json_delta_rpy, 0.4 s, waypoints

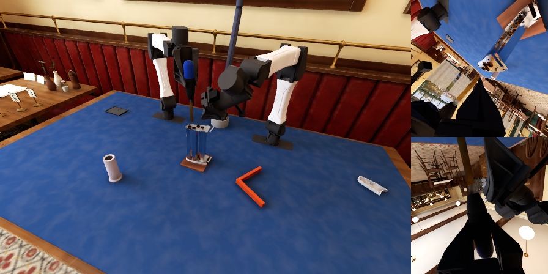R 347 -26 341, 80 60 -8, -60 80 2, 34. L 339 26 220, 5 -83 -56, 82 35 -46, 0. Camera 900 226 560, -77 -26 -58, -35 94 4

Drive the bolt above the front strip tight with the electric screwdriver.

{"right": {"position": {"x": 29.0, "y": 26.8, "z": 3.0}, "rotation": {"roll": 5.7, "pitch": 6.4, "yaw": 12.4}, "grip": 0.32}, "left": {"position": {"x": -6.6, "y": 8.4, "z": 4.1}, "rotation": {"roll": 4.4, "pitch": -27.1, "yaw": -12.2}}}
